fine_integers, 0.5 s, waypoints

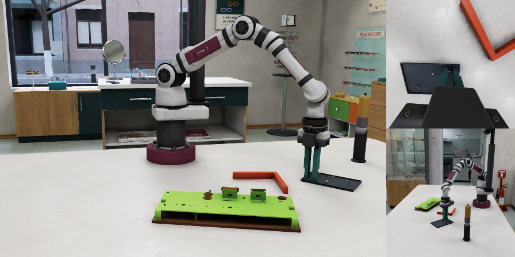R 319 357 15, 0 0 -100, -79 -61 0, 11. Camera 1318 -231 385, -95 22 -20, 23 97 1
31890,35712,1507,28189,-13865,-6,1147

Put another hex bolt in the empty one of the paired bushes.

31649,36087,2636,28730,-12720,-3,0
